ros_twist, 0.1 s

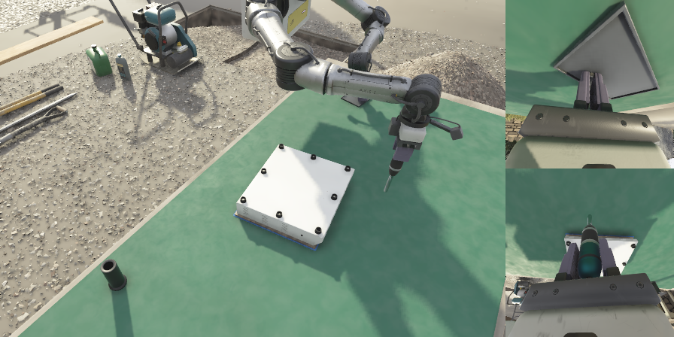R 610 -541 264, 1 1 -100, 22 -97 0, 31. L 399 58 21, 26 9 -96, -32 95 0, 6. Base. Camera 582 -1326 878, -33 63 -70, 89 46 -1

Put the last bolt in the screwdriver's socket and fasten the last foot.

right_twist: {linear: {x: 0.000, y: 0.000, z: 0.000}, angular: {x: 0.00, y: 0.00, z: 0.00}}
right_gripper: {position: 0.000}
left_twist: {linear: {x: -0.038, y: 0.010, z: 0.000}, angular: {x: 0.00, y: 0.00, z: 0.00}}
left_gripper: {position: 0.004}
cmd_vel: {linear: {x: 0.000, y: 0.000}, angular: {z: 0.00}}
